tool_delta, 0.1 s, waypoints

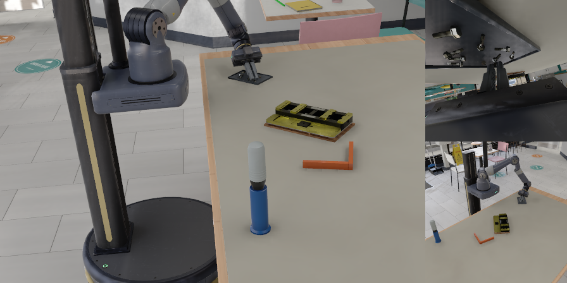R 97 744 2033, 22 62 -75, 96 1 29, 6. Base. Camera 763, -4 44 90, 100 8 0

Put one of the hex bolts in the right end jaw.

R489499498500500501494 B500501500
